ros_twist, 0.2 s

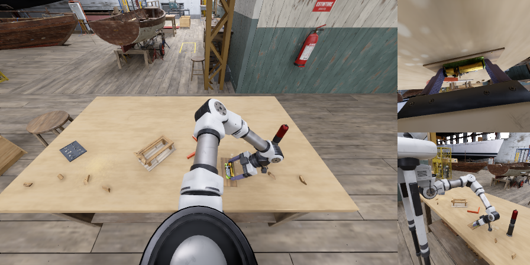R 603 -181 27, 5 69 -72, -100 3 -4, 91. Base. Head 0 46. Camera 251 0 680, 69 0 -72, 0 -100 0

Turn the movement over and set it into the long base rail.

twist: {linear: {x: 0.000, y: -0.005, z: -0.003}, angular: {x: 0.00, y: 0.00, z: 0.00}}
gripper: {position: 0.081}
cmd_vel: {linear: {x: 0.000, y: 0.000}, angular: {z: 0.00}}
head: {pan: 0.00, tilt: 0.00}
